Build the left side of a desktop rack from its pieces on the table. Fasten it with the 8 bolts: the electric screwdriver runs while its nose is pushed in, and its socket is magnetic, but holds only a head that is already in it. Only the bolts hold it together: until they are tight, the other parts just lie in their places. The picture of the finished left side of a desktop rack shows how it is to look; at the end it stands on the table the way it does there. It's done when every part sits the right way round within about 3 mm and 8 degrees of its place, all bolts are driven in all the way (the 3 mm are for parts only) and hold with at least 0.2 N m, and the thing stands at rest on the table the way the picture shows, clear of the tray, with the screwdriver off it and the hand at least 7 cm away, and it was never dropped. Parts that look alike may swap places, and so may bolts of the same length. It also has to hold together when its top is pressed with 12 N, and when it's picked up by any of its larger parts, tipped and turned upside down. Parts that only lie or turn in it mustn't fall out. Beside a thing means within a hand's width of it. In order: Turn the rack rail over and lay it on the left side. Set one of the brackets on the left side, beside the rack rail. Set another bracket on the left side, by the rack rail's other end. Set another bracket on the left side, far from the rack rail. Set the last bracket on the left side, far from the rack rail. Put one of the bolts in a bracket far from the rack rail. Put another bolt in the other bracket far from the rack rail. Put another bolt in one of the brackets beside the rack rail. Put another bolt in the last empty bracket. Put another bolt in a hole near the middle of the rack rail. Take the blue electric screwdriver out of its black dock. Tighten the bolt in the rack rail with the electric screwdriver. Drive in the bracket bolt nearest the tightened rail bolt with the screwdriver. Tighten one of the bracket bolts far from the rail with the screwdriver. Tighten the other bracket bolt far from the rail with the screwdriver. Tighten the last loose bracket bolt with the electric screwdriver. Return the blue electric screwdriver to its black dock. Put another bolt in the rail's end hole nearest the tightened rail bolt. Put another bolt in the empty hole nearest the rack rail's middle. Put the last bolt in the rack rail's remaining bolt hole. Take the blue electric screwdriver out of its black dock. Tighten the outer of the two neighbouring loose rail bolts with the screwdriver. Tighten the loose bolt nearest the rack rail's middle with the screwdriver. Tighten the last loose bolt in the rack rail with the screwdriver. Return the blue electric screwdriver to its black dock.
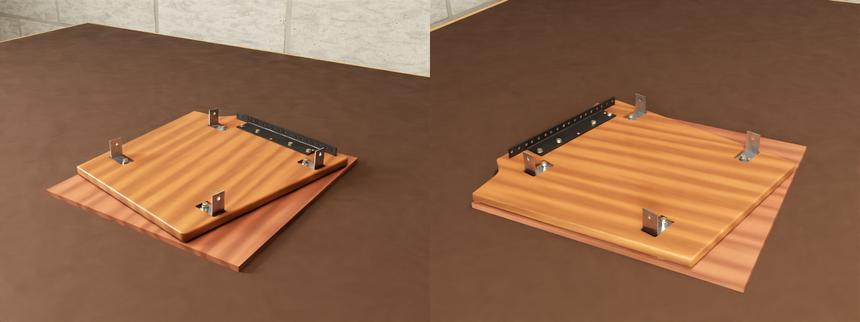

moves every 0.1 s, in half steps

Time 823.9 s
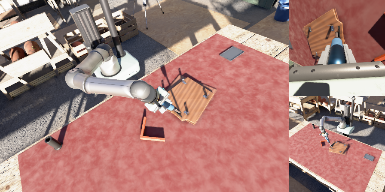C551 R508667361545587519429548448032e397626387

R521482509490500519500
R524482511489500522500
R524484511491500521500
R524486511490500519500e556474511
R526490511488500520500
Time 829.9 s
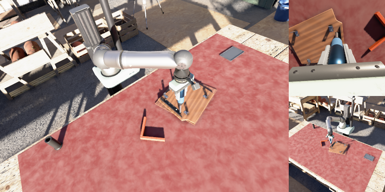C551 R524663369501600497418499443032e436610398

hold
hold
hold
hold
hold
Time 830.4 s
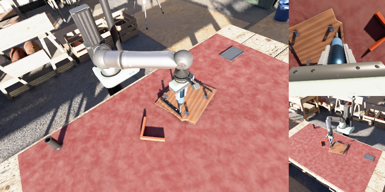C551 R524663369501600497418499443032e436610398

hold
hold
hold
hold
R500500500
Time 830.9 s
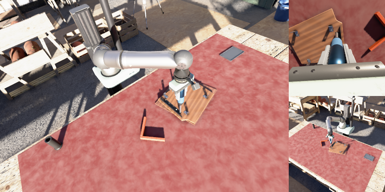C551 R524663369501600497418499443032e436610398

R500502500
R498504500
R500506500e499510494
hold
R502506500
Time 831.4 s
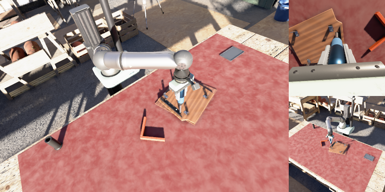C551 R524663369501600497418499443032e436611397

R502506500
R502508500
hold
R500508500
hold
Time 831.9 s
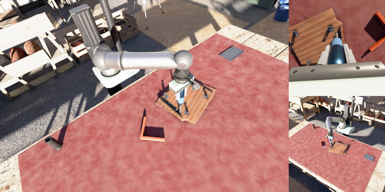C551 R524663369501600497418499443032e436611398

hold
R500508498
hold
R500508498
R500508498
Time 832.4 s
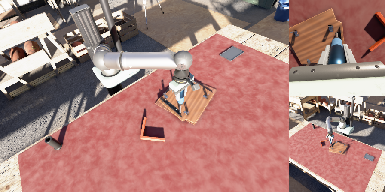C551 R524664369501600497418499443032e436611397

hold
R500510498
hold
hold
hold
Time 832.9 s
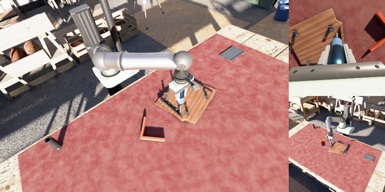C551 R524664369501600497418499443032e436612397

hold
hold
R500508500
hold
R500510500
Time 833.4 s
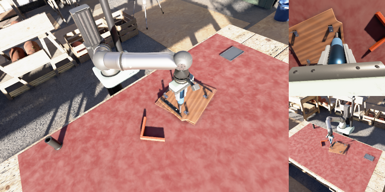C551 R524664369501600497418499443032e436612397

hold
hold
hold
hold
R500508498
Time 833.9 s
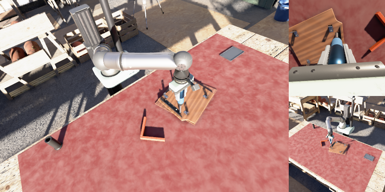C551 R524664369501600497418499443032e436612397

hold
hold
hold
hold
hold
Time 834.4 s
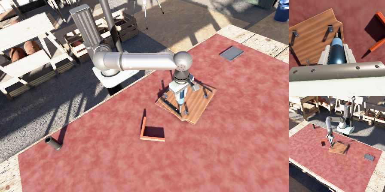C551 R523664369501600497418499443032e436612397

hold
hold
hold
hold
hold
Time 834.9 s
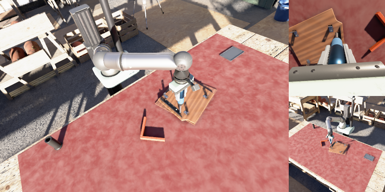C551 R524664369501600497418499443032e436612397

hold
hold
hold
hold
hold
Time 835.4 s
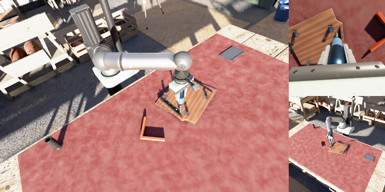C551 R524664369501600497418499443032e436612397

hold
hold
hold
hold
hold
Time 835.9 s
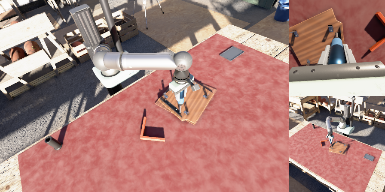C551 R524664369501600497418499443032e436612397

hold
hold
hold
hold
hold
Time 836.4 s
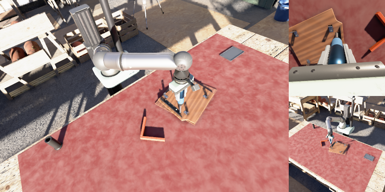C551 R524664369501600497418499443032e436612397

hold
hold
hold
hold
hold
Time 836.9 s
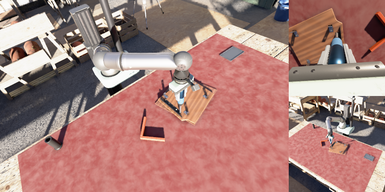C551 R524664369501600497418499443032e436612397

hold
hold
hold
hold
hold
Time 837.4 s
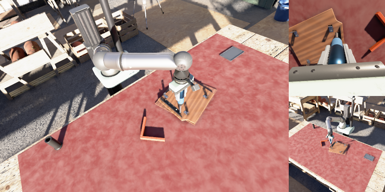C551 R524664369501600497418499443032e436612397

hold
hold
hold
hold
hold
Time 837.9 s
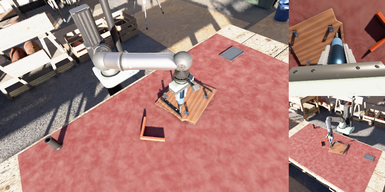C551 R524664369501600497418499443032e436612397

hold
hold
hold
hold
hold
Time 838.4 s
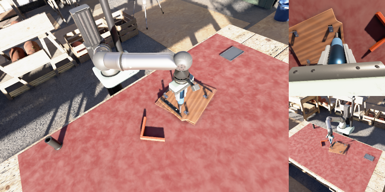C551 R524664369501600497418499443032e436612397

hold
hold
hold
hold
hold
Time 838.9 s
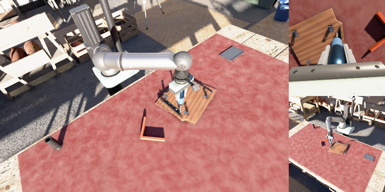C551 R524664369501600497418499443032e436612397

hold
hold
hold
hold
hold
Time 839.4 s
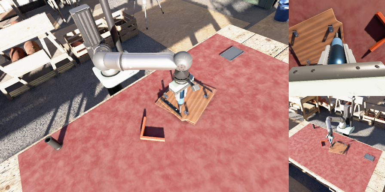C551 R524664369501600497418499443032e436612397

hold
hold
hold
hold
hold
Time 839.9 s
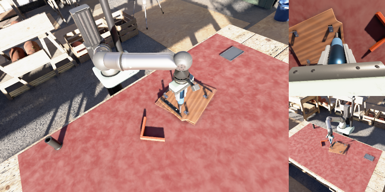C551 R524664369501600497418499443032e436612397

hold
hold
hold
hold
hold
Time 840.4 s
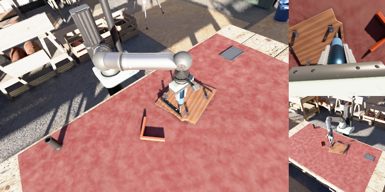C551 R524664369501600497418499443032e436612397

hold
hold
hold
hold
hold
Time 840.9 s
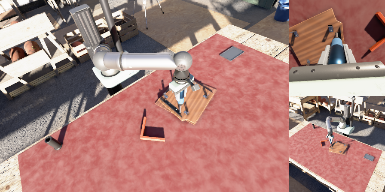C551 R524664369501600497418499443032e436612397

hold
hold
hold
hold
hold
